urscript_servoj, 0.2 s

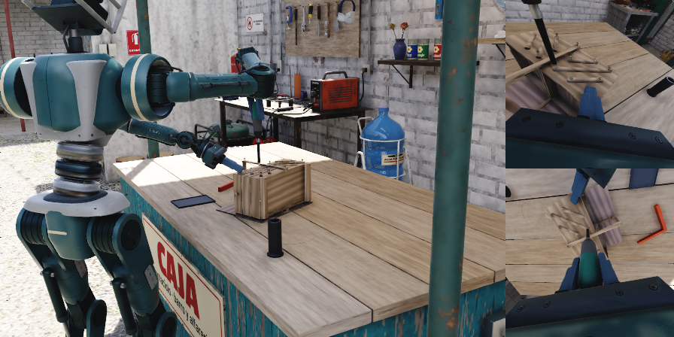R joints 87 49 -75 82 -102 107 -116, 528 -347 334, 1 -15 -99, 57 81 -12, 32. L joints 66 -12 -102 62 -95 12 -15, 421 -312 169, 12 -88 -47, -99 -13 -1, 0. Torso joints 464. Base. Camera -1197 -972 599, 91 34 -24, 35 -94 -3
servoj([1.5220, 0.8636, -1.3007, 1.4278, -1.7773, 1.8610, -2.0203]) # right
rq_move(181) # right
servoj([1.1583, -0.2028, -1.7746, 1.0893, -1.6580, 0.2136, -0.2561]) # left
rq_move(255) # left
set_torso([0.464])
set_base([0.000, 0.000, 0.0000])

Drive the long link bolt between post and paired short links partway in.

servoj([1.5195, 0.8627, -1.3012, 1.4297, -1.7798, 1.8576, -2.0169]) # right
rq_move(255) # right
servoj([1.1583, -0.2038, -1.7756, 1.0871, -1.6575, 0.2163, -0.2560]) # left
set_base([0.000, 0.000, 0.0001])
